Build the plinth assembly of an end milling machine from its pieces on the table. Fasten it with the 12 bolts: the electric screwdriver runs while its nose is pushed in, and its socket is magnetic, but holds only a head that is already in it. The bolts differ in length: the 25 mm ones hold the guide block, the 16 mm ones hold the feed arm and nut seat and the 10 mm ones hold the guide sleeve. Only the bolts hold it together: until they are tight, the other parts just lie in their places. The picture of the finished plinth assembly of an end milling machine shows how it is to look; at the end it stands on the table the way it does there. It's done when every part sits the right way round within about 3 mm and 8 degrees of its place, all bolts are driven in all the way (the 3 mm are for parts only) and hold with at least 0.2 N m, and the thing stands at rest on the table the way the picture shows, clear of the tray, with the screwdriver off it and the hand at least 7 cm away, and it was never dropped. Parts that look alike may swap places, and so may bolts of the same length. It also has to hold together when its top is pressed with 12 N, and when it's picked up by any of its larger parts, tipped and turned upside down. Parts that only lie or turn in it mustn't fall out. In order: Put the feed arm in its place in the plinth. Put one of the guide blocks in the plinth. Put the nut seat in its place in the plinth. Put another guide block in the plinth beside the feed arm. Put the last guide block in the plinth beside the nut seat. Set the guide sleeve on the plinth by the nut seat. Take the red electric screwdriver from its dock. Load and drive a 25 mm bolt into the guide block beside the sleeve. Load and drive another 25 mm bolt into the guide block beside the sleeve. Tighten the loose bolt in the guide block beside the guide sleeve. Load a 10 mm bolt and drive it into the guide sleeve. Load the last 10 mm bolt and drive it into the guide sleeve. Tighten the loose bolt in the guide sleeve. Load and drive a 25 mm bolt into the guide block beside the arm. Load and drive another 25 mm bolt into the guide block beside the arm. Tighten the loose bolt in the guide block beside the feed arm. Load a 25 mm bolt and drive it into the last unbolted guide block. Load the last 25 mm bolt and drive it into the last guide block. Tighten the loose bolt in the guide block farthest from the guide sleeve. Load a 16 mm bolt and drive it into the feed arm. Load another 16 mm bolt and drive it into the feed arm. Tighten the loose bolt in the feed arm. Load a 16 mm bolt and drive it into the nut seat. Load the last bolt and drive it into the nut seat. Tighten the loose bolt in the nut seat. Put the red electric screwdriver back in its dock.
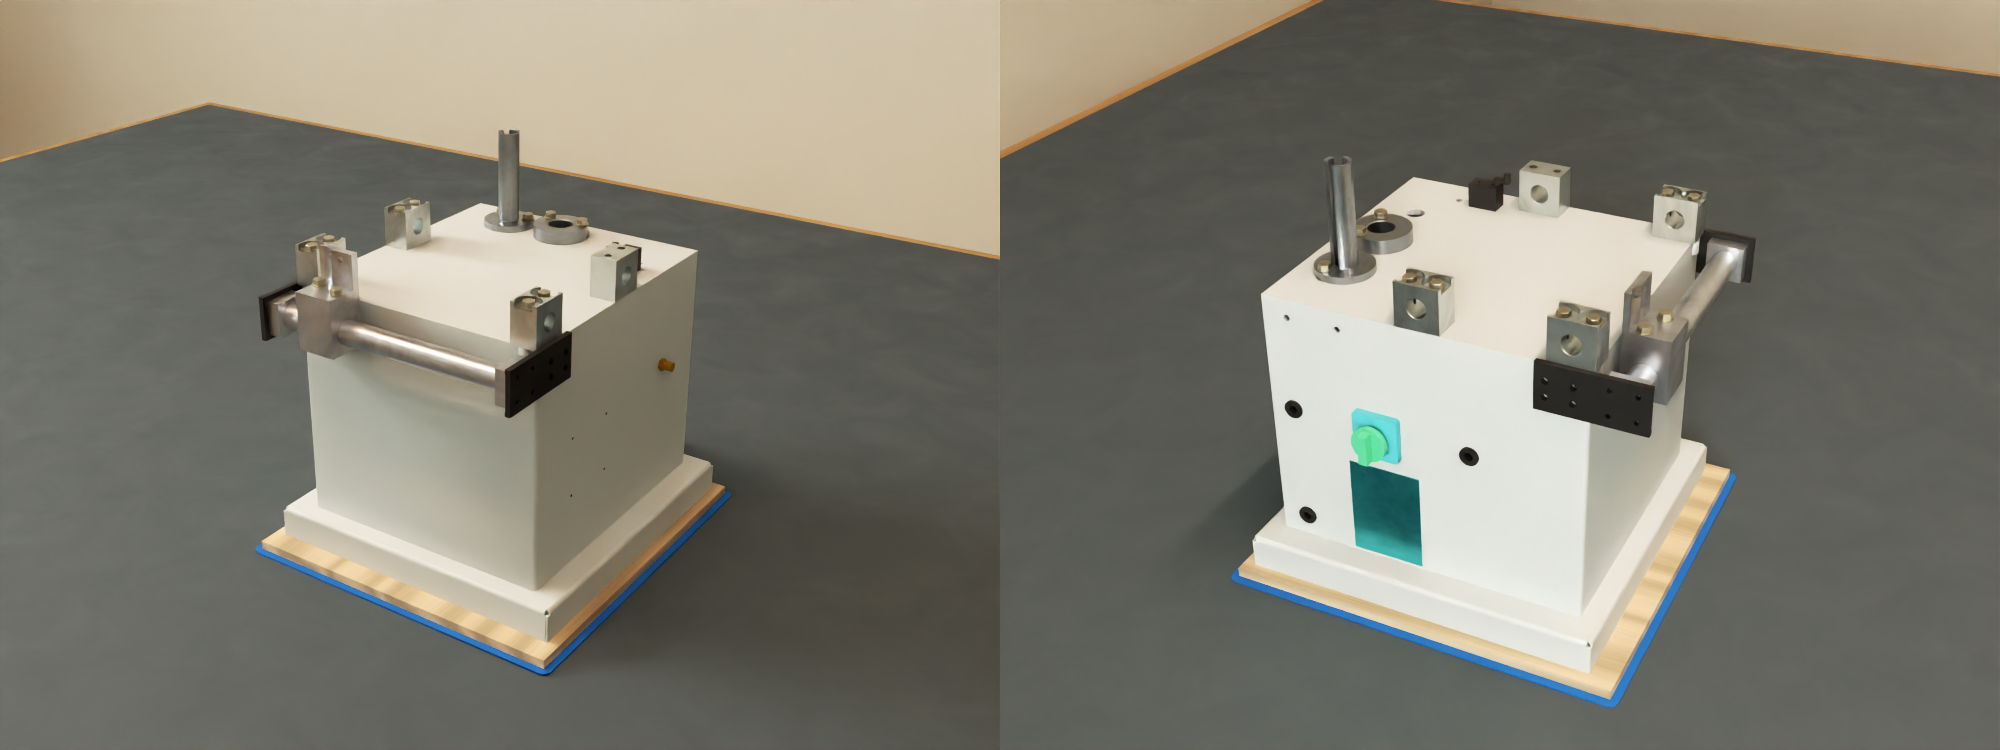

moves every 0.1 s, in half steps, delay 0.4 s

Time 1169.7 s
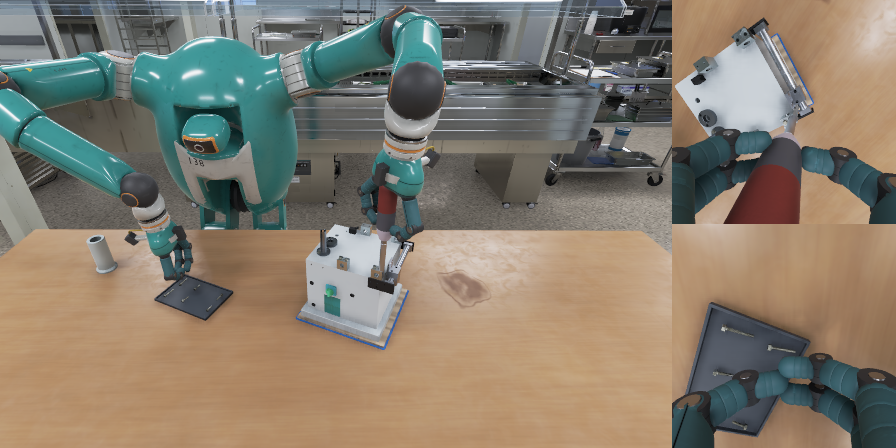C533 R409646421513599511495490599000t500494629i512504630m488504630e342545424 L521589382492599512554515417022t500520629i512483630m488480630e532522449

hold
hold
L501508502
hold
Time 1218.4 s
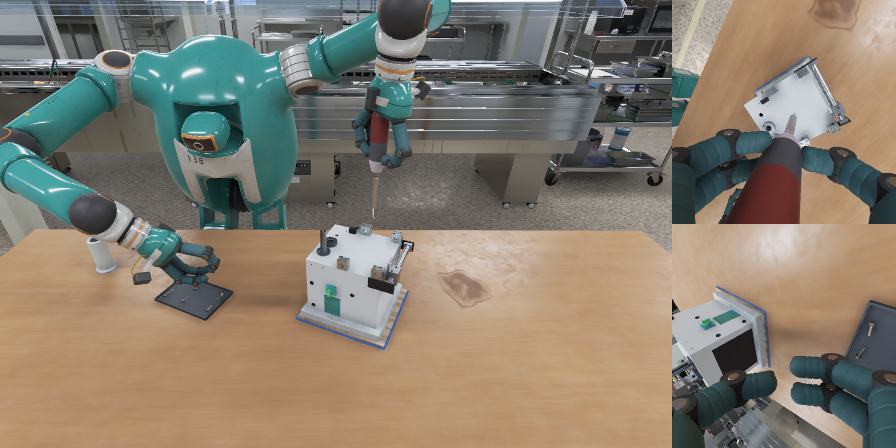C533 R434630399566574514428557539004t500489626i512510628m488510629e333573430 L524572408492599514552516416021t500520629i512483630m488480630e546517472

R448520523523574549500 L506522501502500499500
R449520525517578547500 L500512500t500488493
R450522526511580545500
R453524524508574540500
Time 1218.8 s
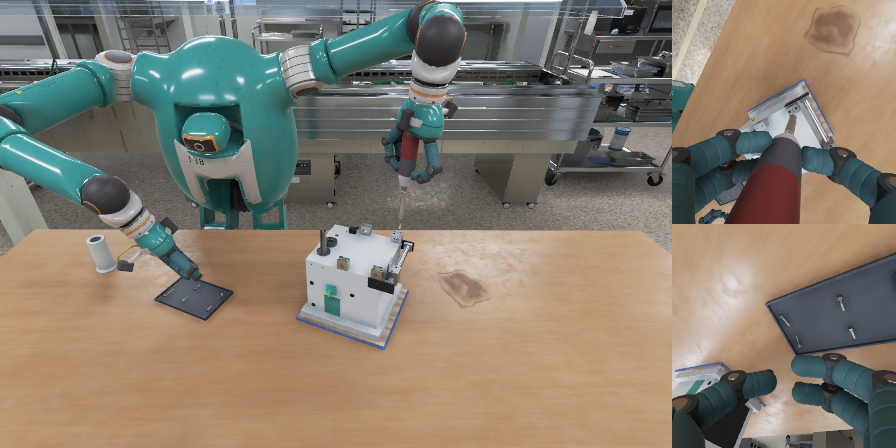C533 R422634403541591507445518582011t500485629i512514631m488514630e333558427 L534579411492599513553515417021t500520629i512483630m488480630e550520478

R460528520503564534500
R470528513500546524500
R486522507499524513500
R495514503
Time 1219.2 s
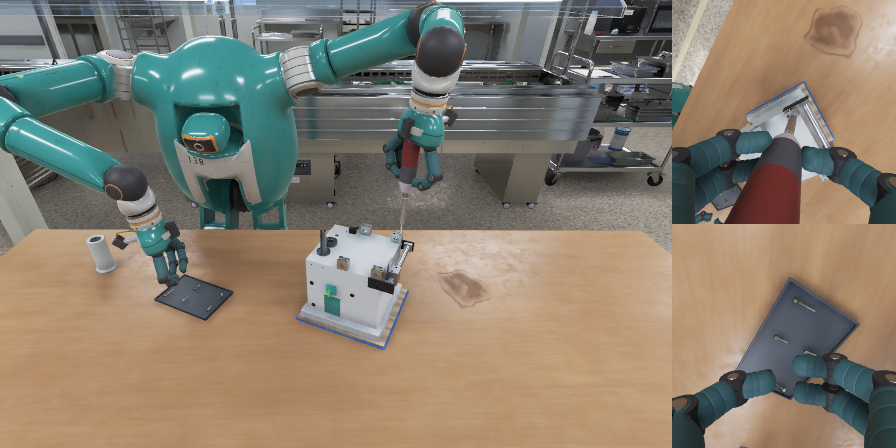C533 R412638408515599502490500599012t500485630i512514631m488514630e337550426 L534581411492599513553515417021t500520629i512483630m488480630e550521478

R500508500501502502500
hold
R500500500
hold
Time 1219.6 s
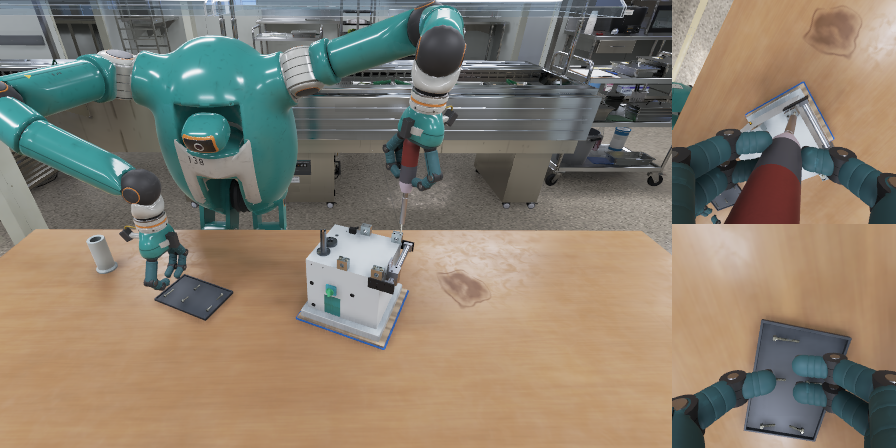C533 R406644410501600500518500598012t500485630i512514631m488514630e341550424 L534581411492599513553515417021t500520629i512483630m488480630e550521478

hold
hold
hold
hold
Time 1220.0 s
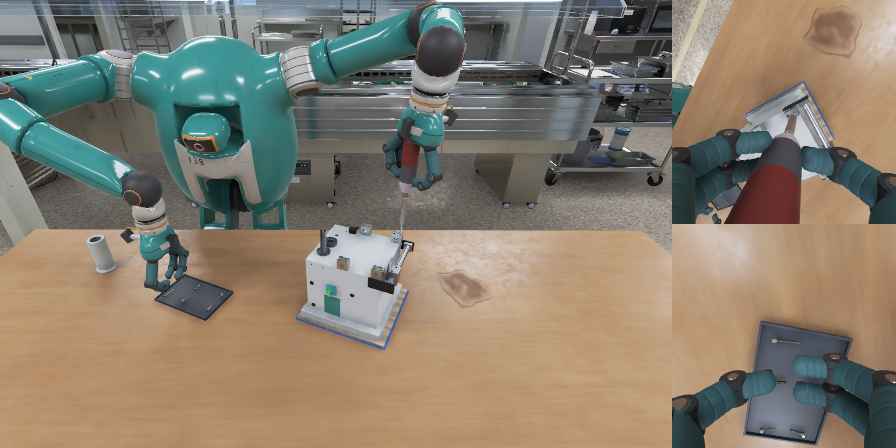C533 R406644410500600500518500598012t500485630i512514631m488514630e342550424 L534581411492599513553515417021t500520629i512483630m488480630e550521478

hold
hold
hold
hold
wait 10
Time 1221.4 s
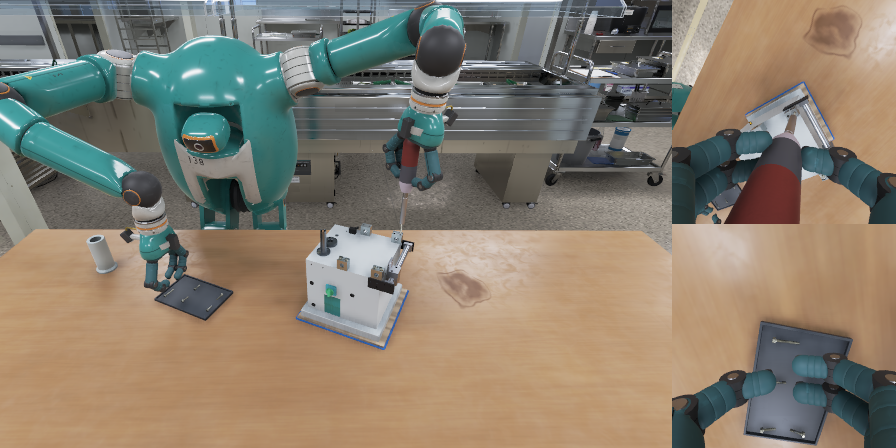C533 R406644410500600500518500598012t500485630i512514631m488514630e342550424 L534581411492599513553515417021t500520629i512483630m488480630e550521478

hold
hold
hold
hold
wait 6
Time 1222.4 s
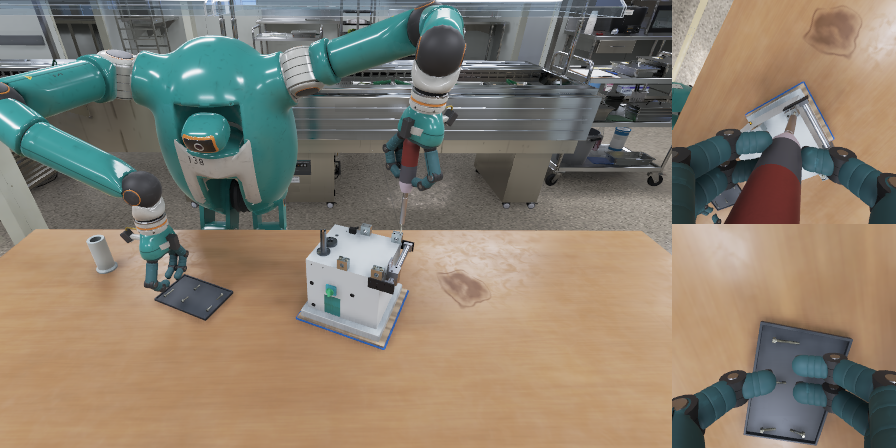C533 R406644410500600500518500598012t500485630i512514631m488514630e342550424 L534581411492599513553515417021t500520629i512483630m488480630e550521478

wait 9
Li500511494
hold
hold
hold
hold
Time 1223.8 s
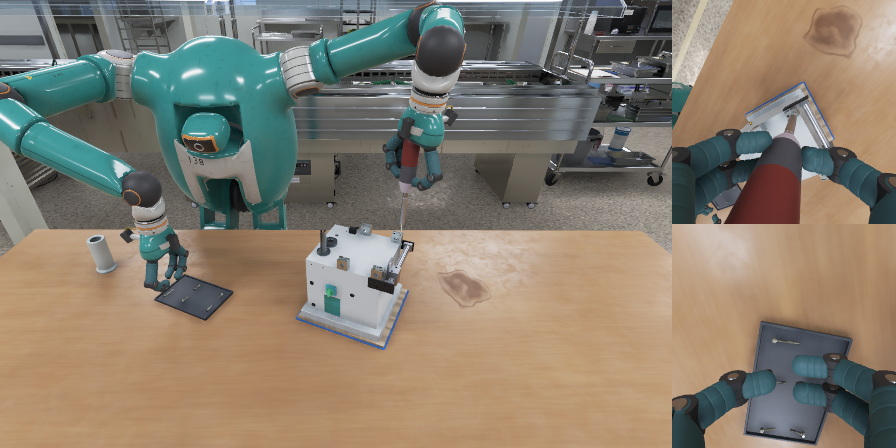C533 R406644410500600500518500598012t500485630i512514631m488514630e342550424 L534581411492599513553515417021t500520629i512483630m488480630e550521478

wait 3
L500500500
L501502502498500501500
L503502501
L503502501
L500502500
L498502501
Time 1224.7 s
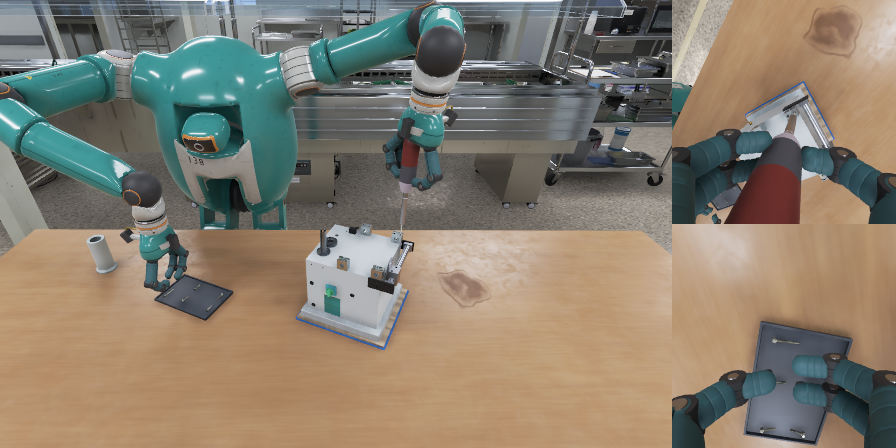C533 R406644410500600500518500598012t500485630i512514631m488514630e342550424 L534582411492599513553515417021t500520629i512483630m488480630e550521478

L500504500
L500506500
L500506500
L500506500
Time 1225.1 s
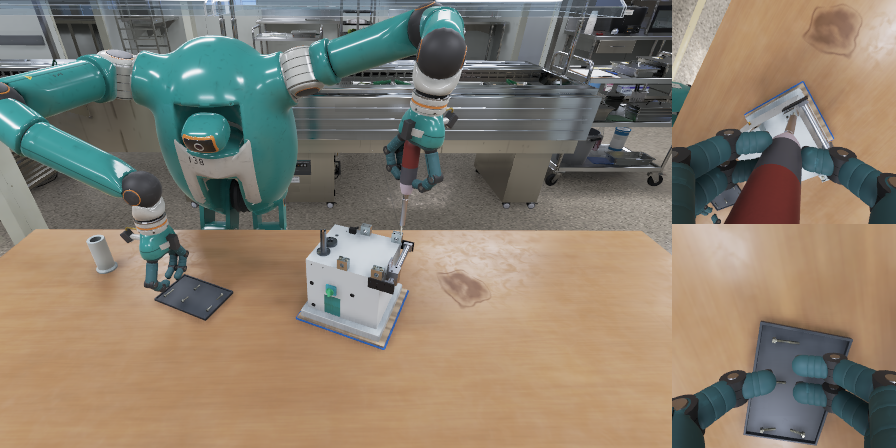C533 R406644410500600500518500598012t500485630i512514631m488514630e342550424 L534582411491599512553515417021t500520629i512483630m488480630e550521478

L500508500
L500508500
L500506500
L500506500
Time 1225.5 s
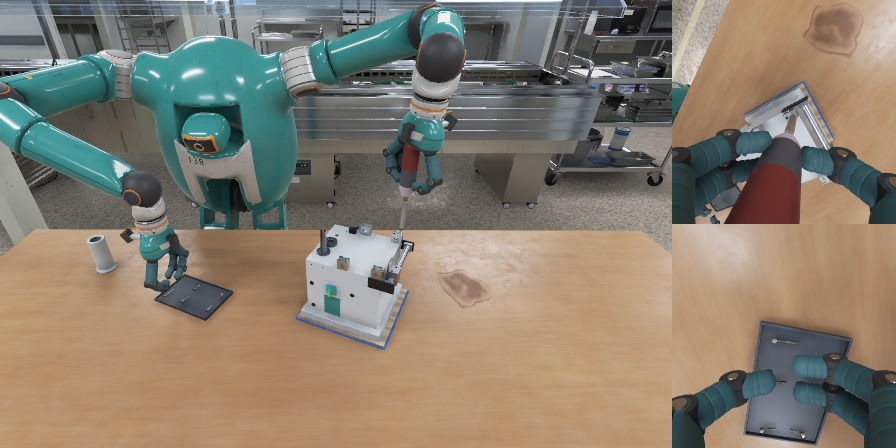C533 R406644410500600500518500598012t500485630i512514631m488514630e342550424 L534584411491599512553515417021t500520629i512483630m488480630e550521478

L498504501
L498504501
hold
L499500498
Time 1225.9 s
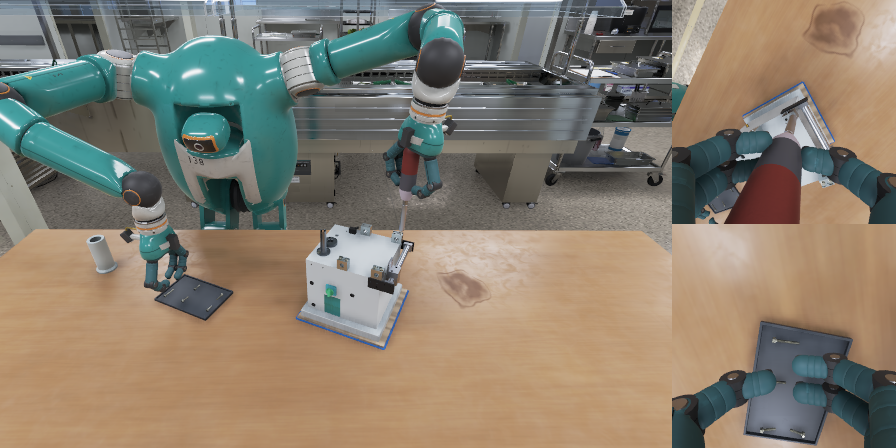C533 R406644410500600500518500598012t500485630i512514631m488514630e342550424 L534586411491599513553515417021t500520629i512483630m488480630e550522478

L502500499
L504500499
L504500502m500510495
L499500506
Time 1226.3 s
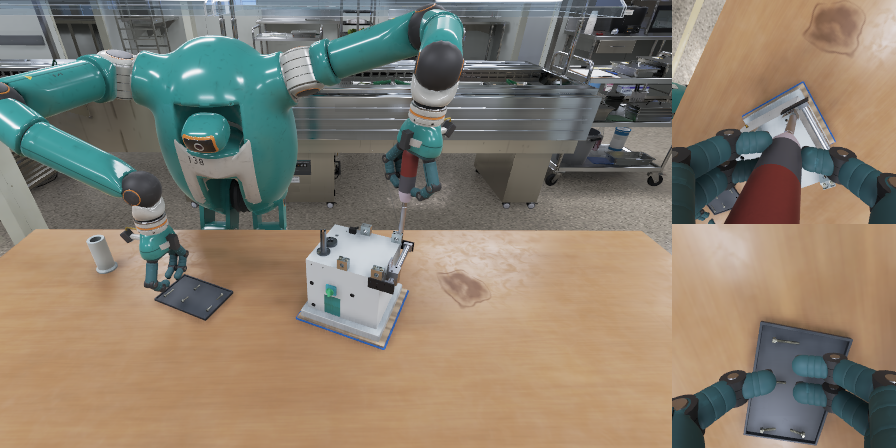C533 R406644410500600500518500598012t500485630i512514631m488514630e342550424 L534587411491599512553515417021t500520629i512483630m488480630e550522478

L496500505
L497500502
L499500498
L499502496
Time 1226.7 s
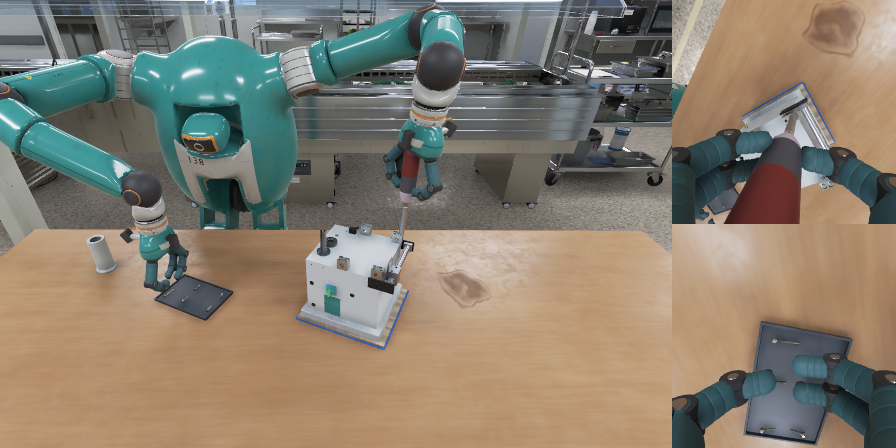C533 R406644410500600500518500598012t500485630i512514631m488514630e342550424 L535587412491599512553515417021t500520629i512483630m488480630e550522478

L502502496
hold
L503502501
L501502502
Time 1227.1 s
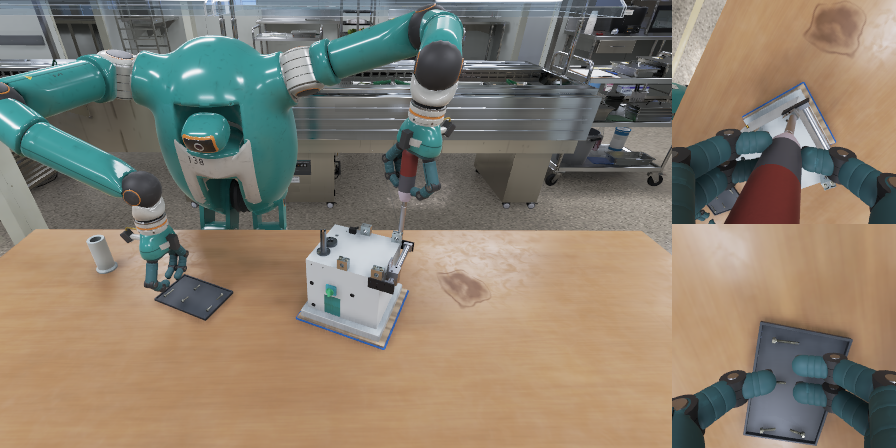C533 R406644410500600500518500598012t500485630i512514631m488514630e342550424 L534587412492599512553515417021t500520629i512483630m488480630e550522478

hold
hold
L500502500
hold
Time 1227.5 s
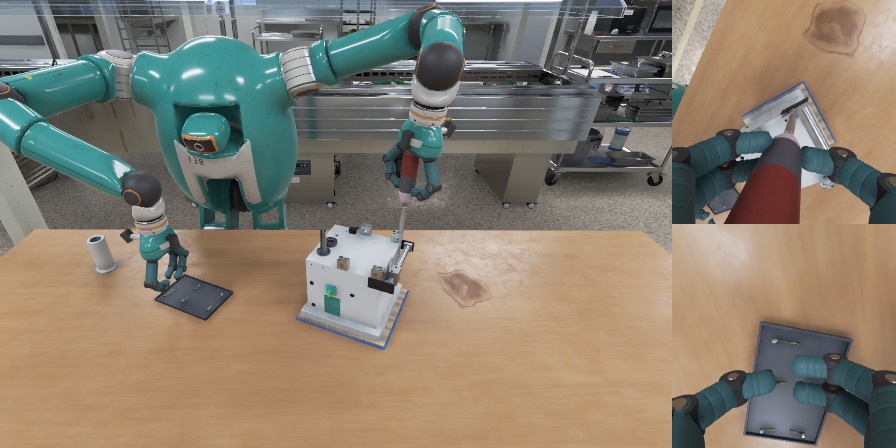C533 R406644410500600500518500598012t500485630i512514631m488514630e342550424 L534587412491599512553515417021t500520629i512483630m488480630e550522478

hold
hold
hold
hold
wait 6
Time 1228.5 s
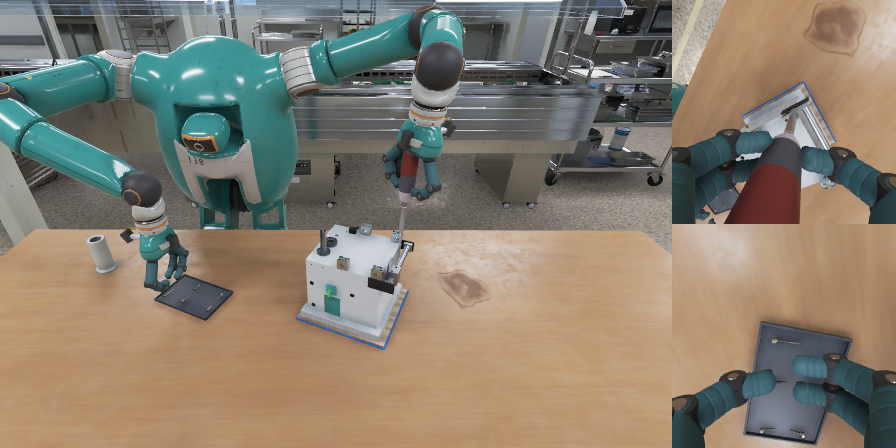C533 R406644410500600500518500598012t500485630i512514631m488514630e342550424 L534587412491599512553515417021t500520629i512483630m488480630e550522478

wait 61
R500502500500498500500i500499500m500499500
R498510501500494500500 L500504500
R494520502500488500500t500501499m500499500 L500506500
R491528501500482500500t500503499i500498499 L500508500
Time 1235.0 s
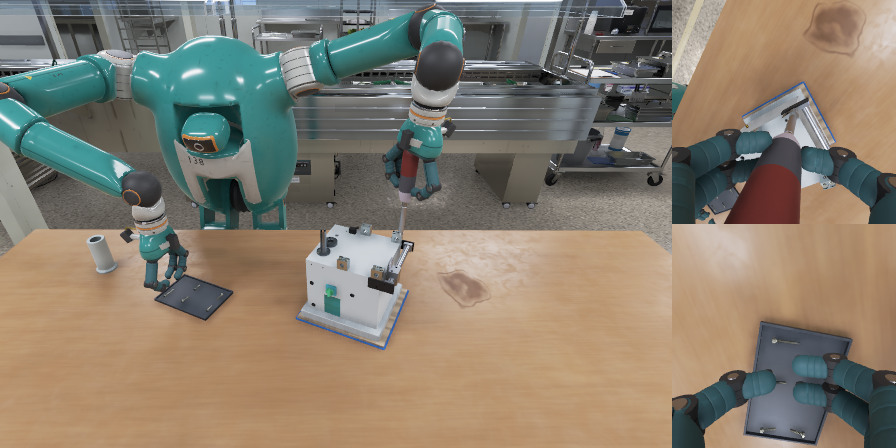C533 R406644410500600500518500598012t500485630i512514631m488514630e342550424 L534587412491599512553515417021t500520629i512483630m488480630e550522478

R491532501500482500500t500505498i500497498m500497499 L502508499
R494530502500488500500i500496498 L502510499
R497522502500494500500t500499501i500500501m500499501 L500510500
R498514501i500501501m500501501 L501510502
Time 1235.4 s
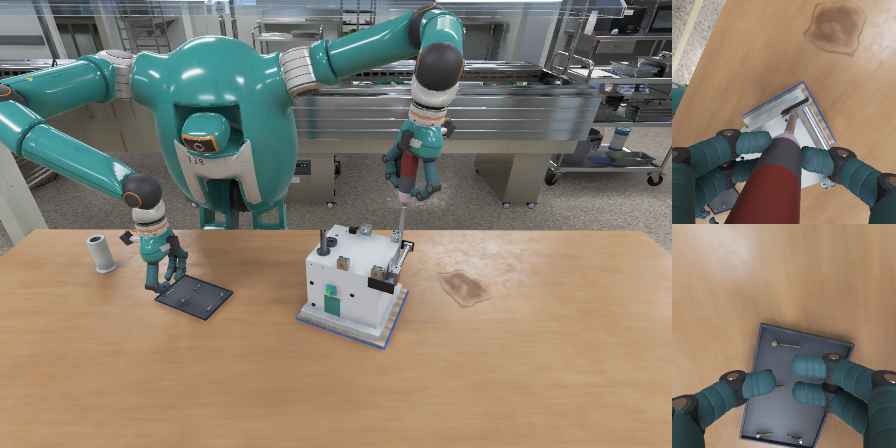C533 R405647410500600500512500599011t500486629i512513631m488513630e341553424 L534587412491599512553515417021t500520629i512483630m488479630e550522478

R500510500 L501510502
hold
L500508500
L500508500
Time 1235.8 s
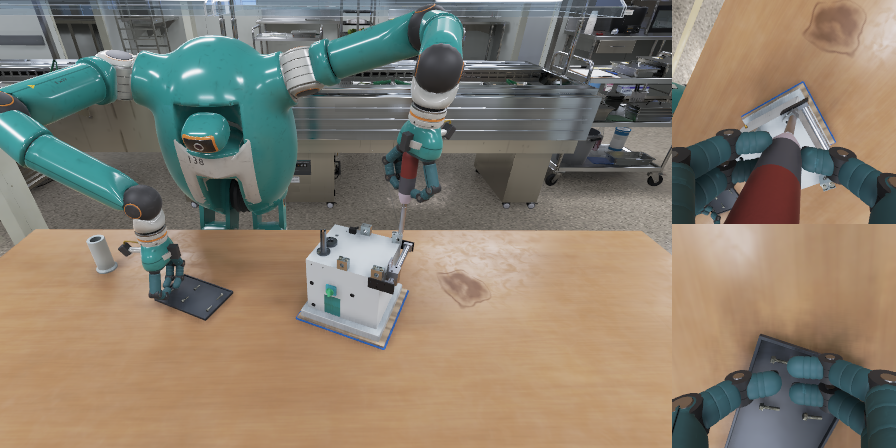C533 R404652411500600500504500600006t500489628i512511630m488511630e341556425 L534588412491599512553515417021t500520628i512483630m488479630e550522478

hold
hold
hold
hold
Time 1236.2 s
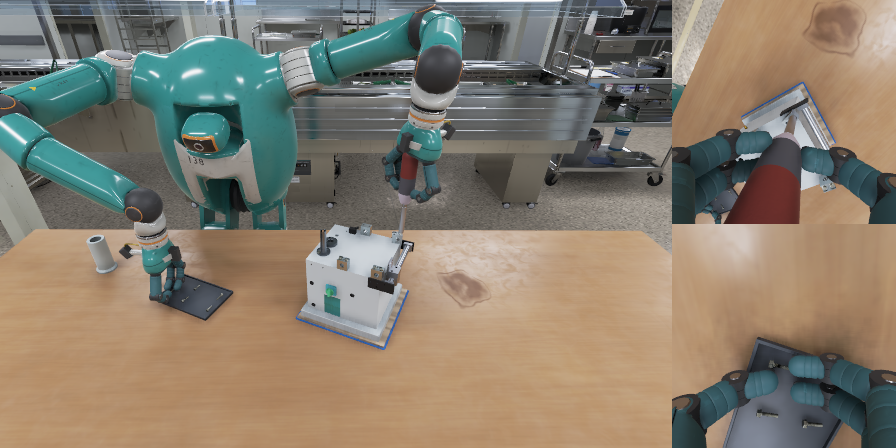C533 R404653411500600500504500600008t500487629i512512630m488512631e341556425 L534588412492599512553515417021t500520628i512483630m488479630e550522478

hold
L501508502t500488494
hold
hold
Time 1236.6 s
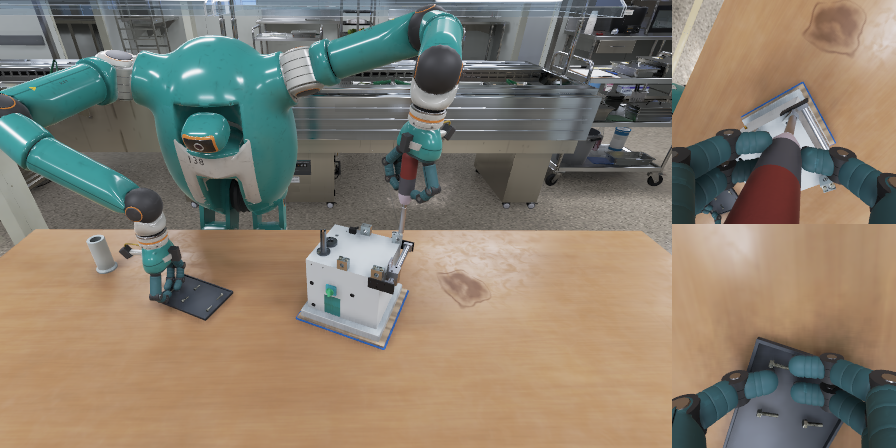C533 R404653411500600500504500600008t500487629i512512630m488512631e341556425 L534588412492599512553515417021t500520628i512483630m488479630e550522478

L500508500
hold
hold
hold
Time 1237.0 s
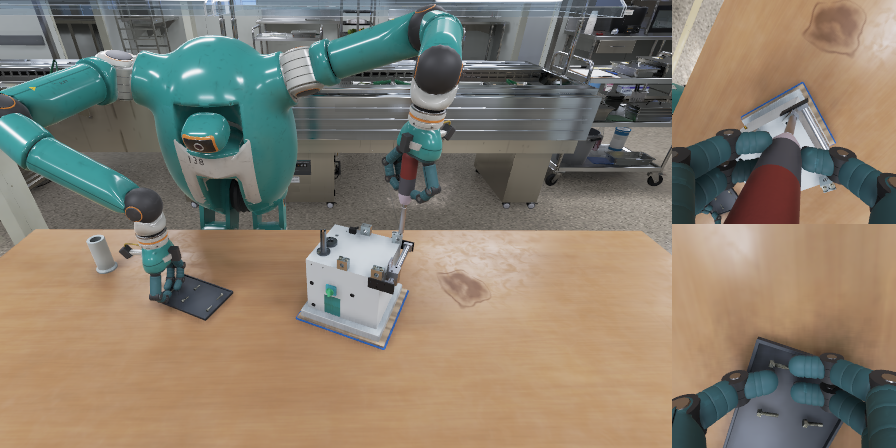C533 R404653411500600500504500600008t500487629i512512630m488512631e341556425 L534588412492599512553515417021t500520628i512483630m488479630e551522478

hold
hold
hold
R500502500
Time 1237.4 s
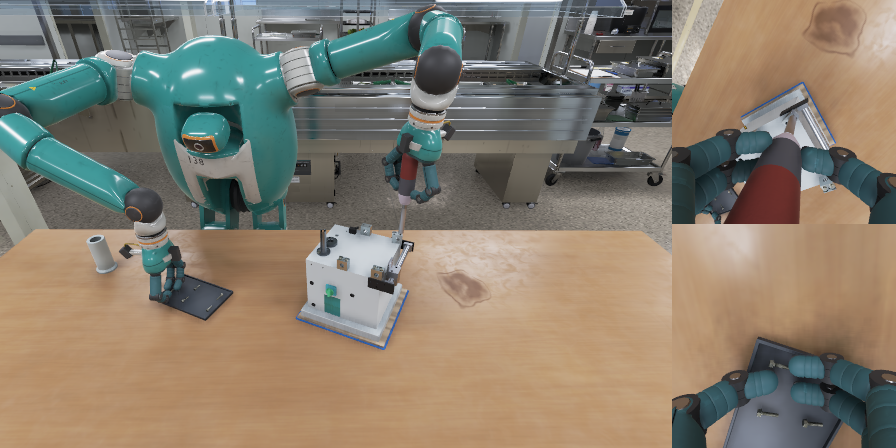C533 R404653411500600500504500600008t500487629i512512630m488512631e341556425 L534588412492599512553515417021t500520628i512483630m488479630e550522478

hold
hold
R502502499
R503502498
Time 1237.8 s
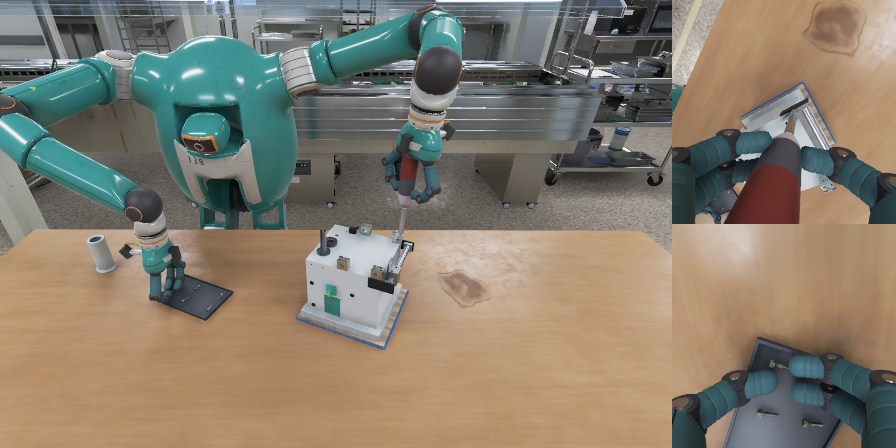C533 R404653411500600500504500600008t500487629i512512630m488512631e341556425 L534588412492599512553515417021t500520628i512483630m488479630e550522478

R503502498i500501501
R503502498
R503502498
R503502498
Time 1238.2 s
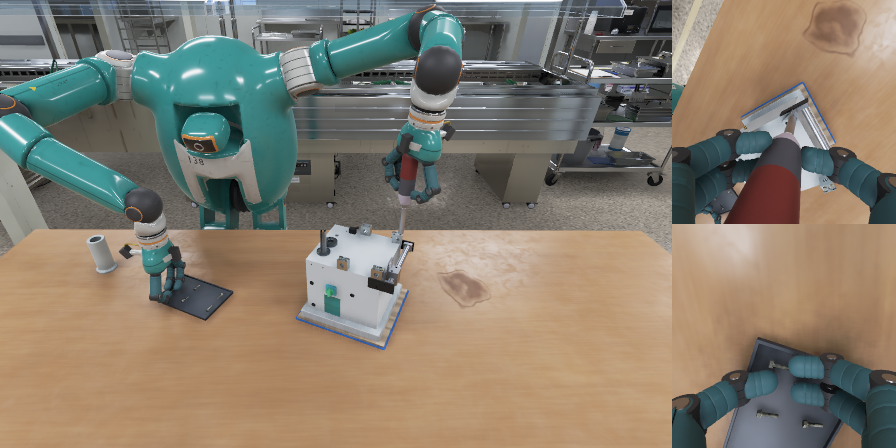C533 R404653411500600500504500600008t500487629i512512630m488512631e342556424 L534588412492599512553515417021t500520628i512483630m488479630e550522478

R504502499
Rt500505500i500495500m500495500
hold
R499500498t500505500i500494500m500495500
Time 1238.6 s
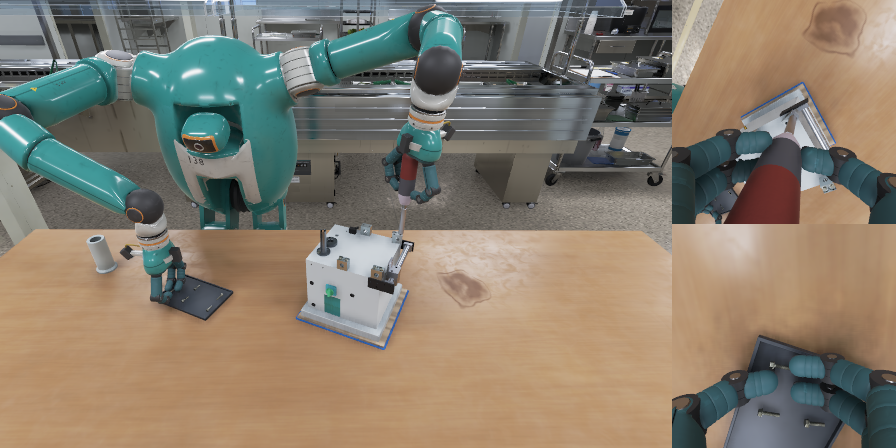C533 R405654410500600500504500600009t500487630i512512631m488512631e342557424 L534588412492599512553515417021t500520629i512483630m488479630e550522478

Rt500504500i500495500m500495500
R500502500t500499500i500499500m500499500
Rt500501499i500498499m500498499
R500504500t500502498i500498498m500498498
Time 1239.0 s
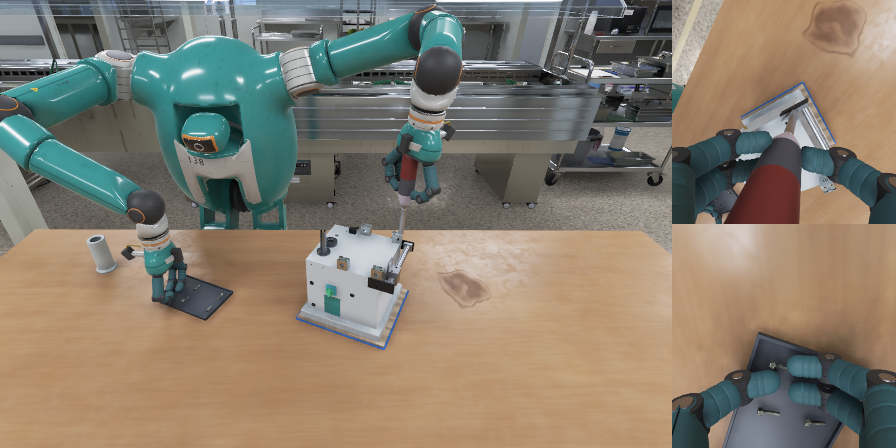C533 R405654410500600500504500600001t500491630i512509631m488509631e342557424 L534588412492599512553515417021t500520629i512483630m488479630e550522478

hold
Ri500498499m500498499
hold
Rm500499500
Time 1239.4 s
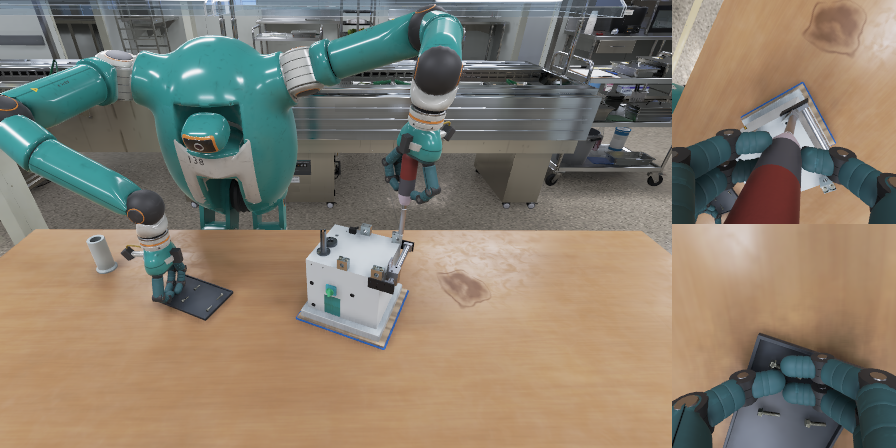C533 R405654410500600500504500600000t500492629i512506631m488506630e342557424 L534588412492599512553515417021t500520629i512483630m488479630e550522478

hold
hold
hold
hold
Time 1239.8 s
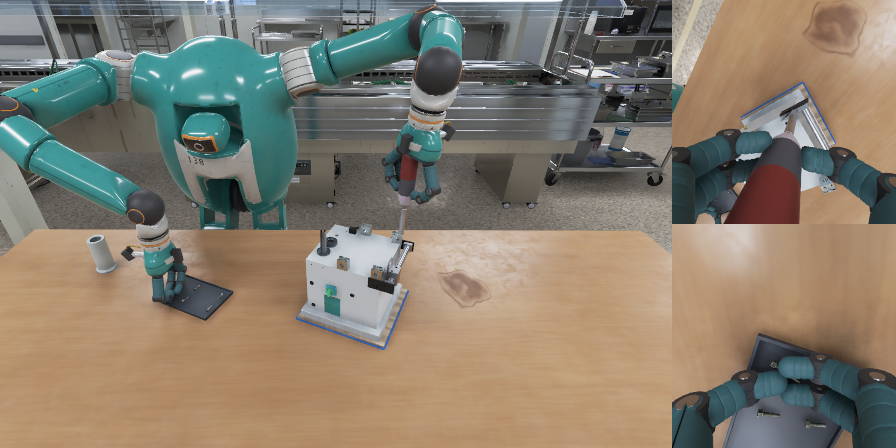C533 R405654410500600500504500600000t500494628i512504629m488504629e343557424 L534588412492599512553515417021t500520629i512483630m488479630e550522478

Re462582518
Le497496499
hold
R501496497
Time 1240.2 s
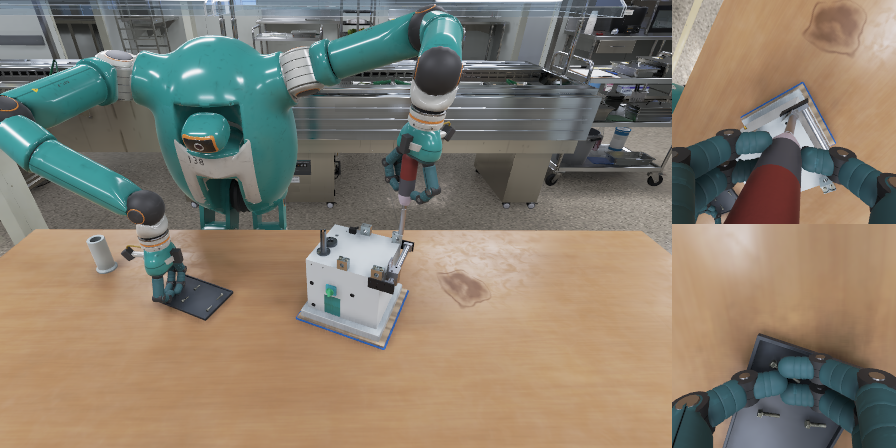C533 R405654410500600500504500600000t500494628i512504629m488504630e343557424 L534588412492599512553515417021t500520629i512483630m488479630e551522478

R502490499
R502476499
R500468500
R500472500
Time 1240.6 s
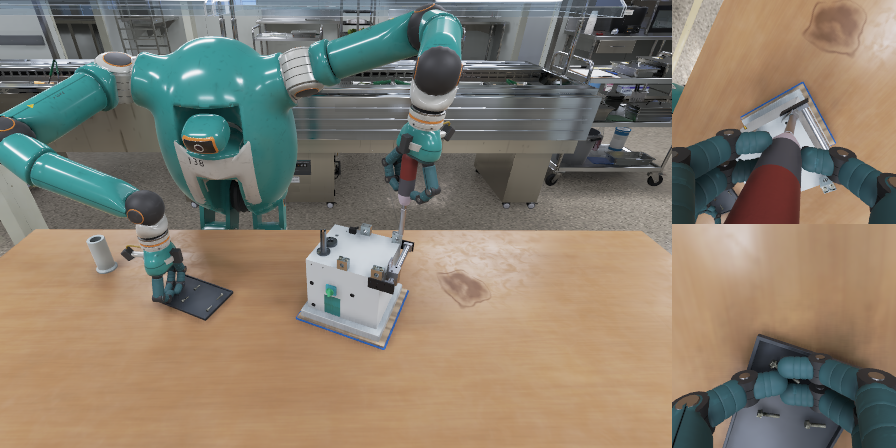C533 R405654410500600500504500600000t500494628i512504629m488504630e338568426 L534588412492599512553515417021t500520629i512483630m488479630e550522478

R500482500
R500492500
hold
hold
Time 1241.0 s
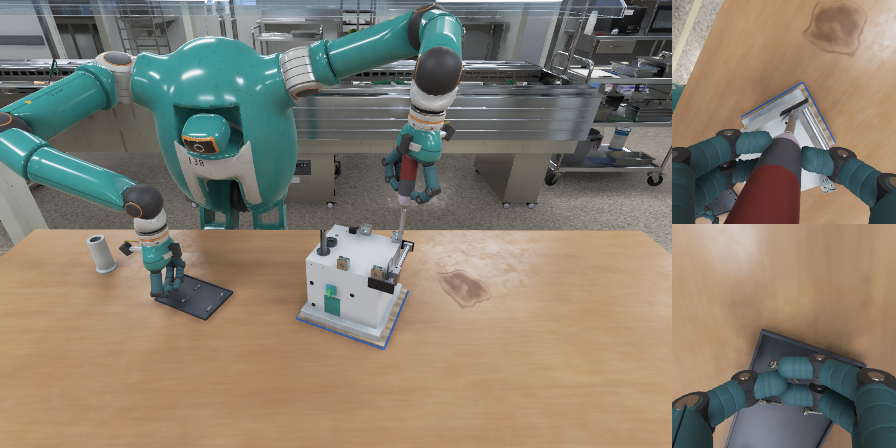C533 R405649410500600500504500600000t500494628i512504629m488504630e337564426 L534588412492599512553515417021t500520629i512483630m488479630e550522478

Lm500510494
hold
hold
hold
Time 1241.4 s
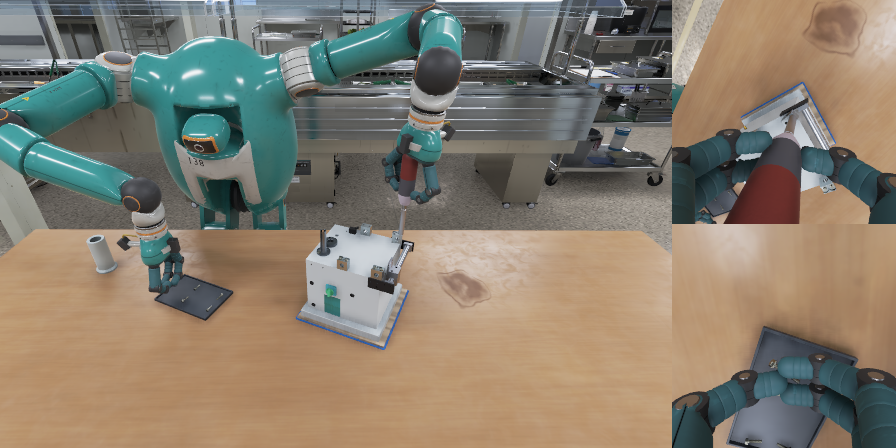C533 R405647410500600500504500600000t500494628i512504629m488504630e336564426 L534588412492599512553515417021t500520629i512483630m488479630e550522478

hold
hold
hold
hold
hold
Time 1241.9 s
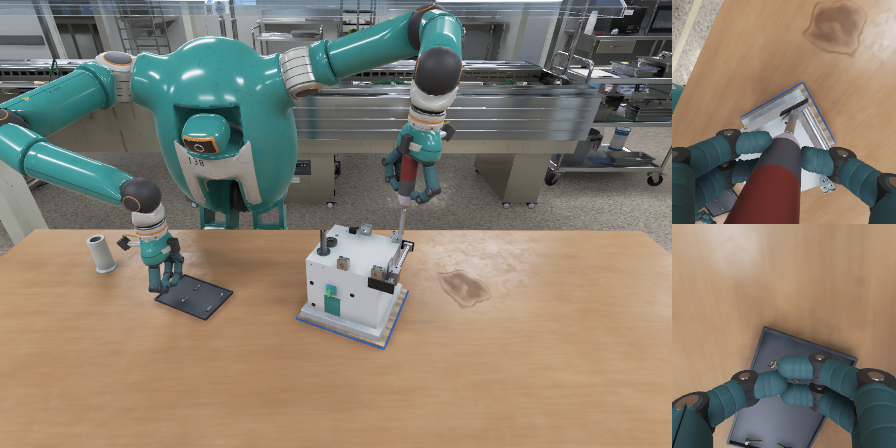C533 R405647410500600500504500600000t500494628i512504629m488504630e336564426 L534588412492599512553515417021t500520629i512483630m488479629e550522478

hold
hold
hold
hold
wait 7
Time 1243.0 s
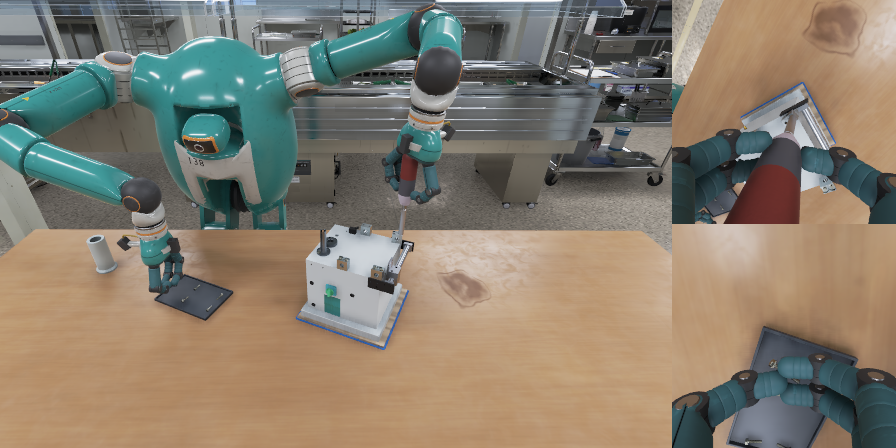C533 R405647410500600500504500600000t500494628i512504629m488504630e336564426 L534588412492599512553515417021t500520629i512483630m488479629e550522478

hold
hold
hold
hold
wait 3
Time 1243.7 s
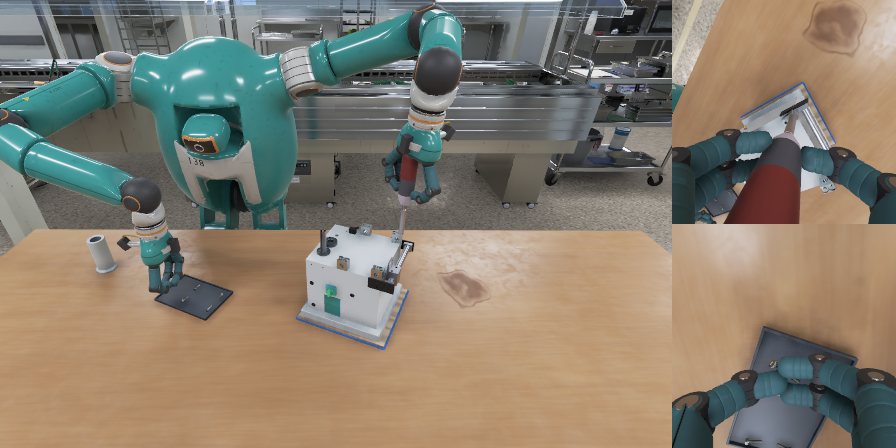C533 R405647410500600500504500600000t500494628i512504629m488504630e336564426 L534588412492599512553515417021t500520629i512483630m488479629e550522478

hold
hold
hold
hold
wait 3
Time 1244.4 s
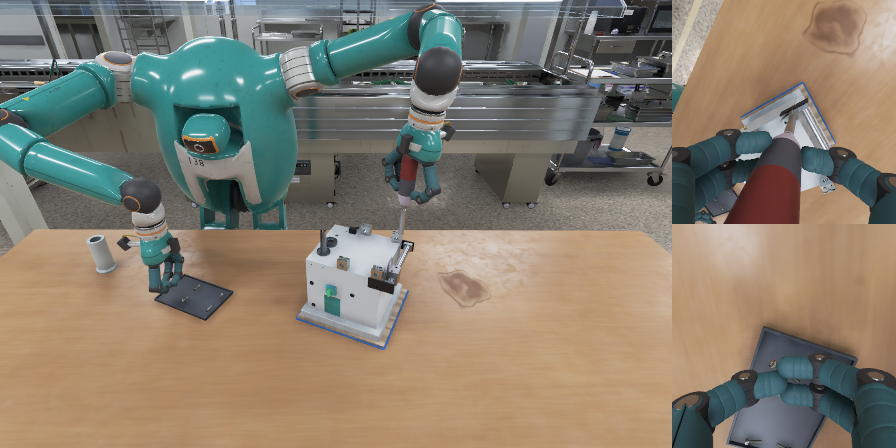C533 R405647410500600500504500600000t500494628i512504629m488504630e336564426 L534588412492599512553515417021t500520629i512483630m488479629e550522478

hold
hold
hold
hold
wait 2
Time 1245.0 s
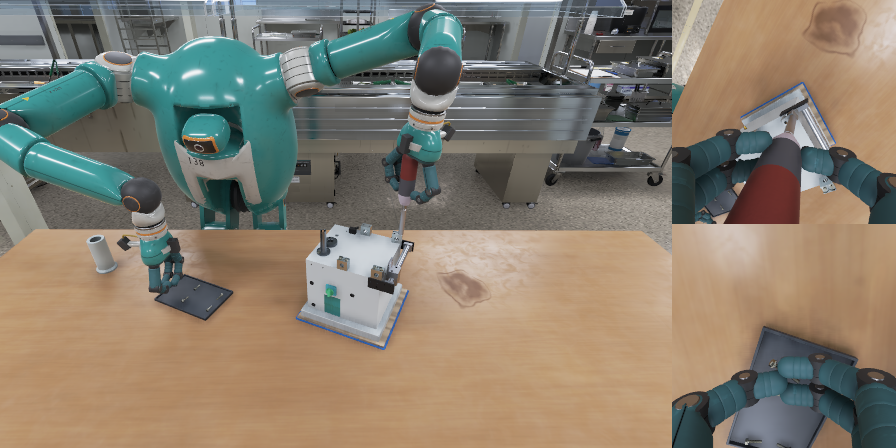C533 R405647410500600500504500600000t500494628i512504629m488504630e336564426 L534588412492599512553515417021t500520629i512483630m488479629e550522478

hold
hold
hold
hold
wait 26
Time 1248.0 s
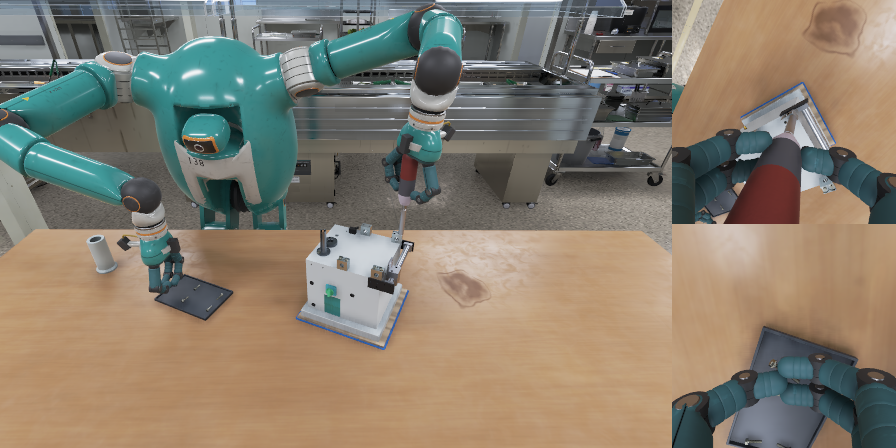C533 R405647410500600500504500600000t500494628i512504629m488504630e336564426 L534588412492599512553515417021t500520629i512483630m488479629e550522478

hold
hold
hold
hold
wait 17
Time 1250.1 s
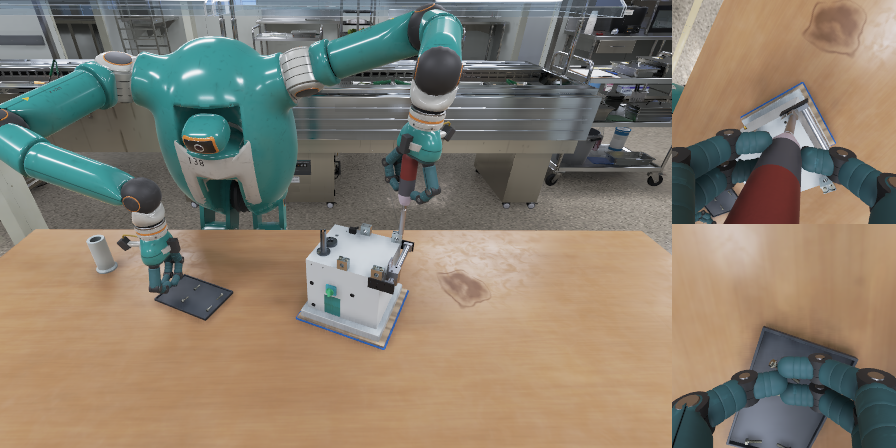C533 R405647410500600500504500600000t500494628i512504629m488504630e336564426 L534588412492599512553515417021t500520629i512483630m488479629e550522478

hold
hold
hold
hold
